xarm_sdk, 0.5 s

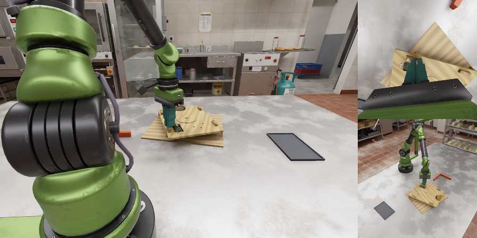R 343 -104 58, -1 0 -100, 77 63 -1, 5. Camera -174 -122 314, 90 -2 -43, -3 -100 -1
arm.set_servo_cartesian([342.8, -103.9, 57.6, -179.6, 0.0, 129.3])
arm.set_gripper_position(45)

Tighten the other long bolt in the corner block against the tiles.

arm.set_servo_cartesian([339.6, -104.6, 58.0, -179.9, 0.4, 86.4])
arm.set_gripper_position(58)
